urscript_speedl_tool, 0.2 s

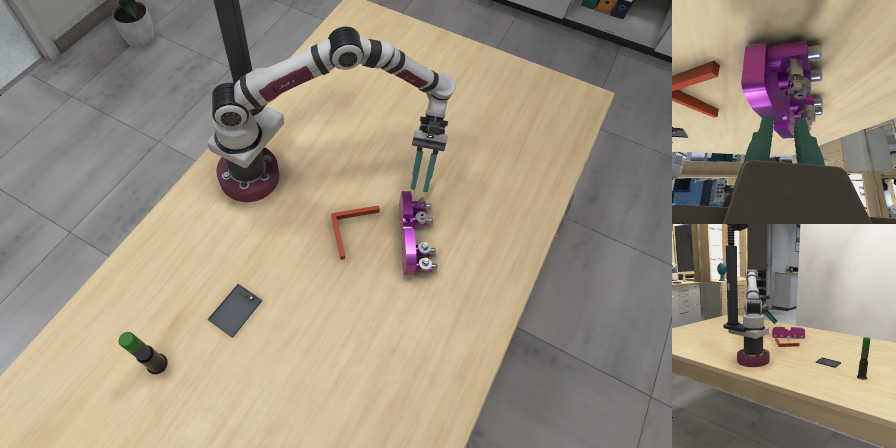R 214 1053 715, -17 69 -70, 95 -7 -29, 20. Camera 1158, 0 87 50, 100 0 0

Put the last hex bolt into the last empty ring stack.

speedl(in_tool([-0.110, -0.100, 0.082, 0.39, -0.06, 1.17]), a=5)
rq_move(190)
